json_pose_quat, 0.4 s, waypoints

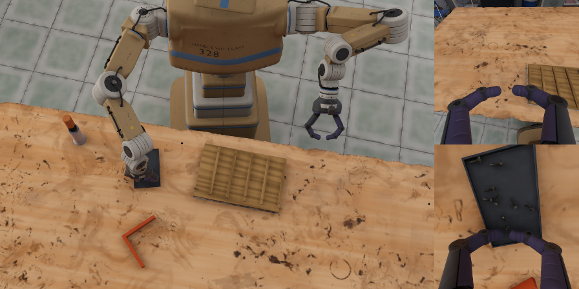R 498 -319 10, -1 0 -100, 22 98 0, 9, tips 0 -13 130, 0 12 130. L 458 298 233, 74 -6 -67, -9 -100 0, 17, tips 0 17 130, 0 -16 130. Base. Camera 1052 -116 1742, -37 4 -93, 5 100 2
{"right": {"position": [0.498, -0.319, 0.010], "rotation": [0.003, -0.109, -0.994, 0.000], "gripper": 0.009, "thumb": [0.000, -0.013, 0.130], "index": [0.000, 0.012, 0.130]}, "left": {"position": [0.458, 0.298, 0.233], "rotation": [0.017, 0.912, -0.041, 0.407], "gripper": 0.017, "thumb": [0.000, 0.017, 0.130], "index": [0.000, -0.016, 0.130]}, "base": [0.000, 0.000, 0.000]}

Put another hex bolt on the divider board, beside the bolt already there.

{"right": {"position": [0.498, -0.319, 0.000], "rotation": [0.002, -0.110, -0.994, 0.000], "gripper": 0.010}}
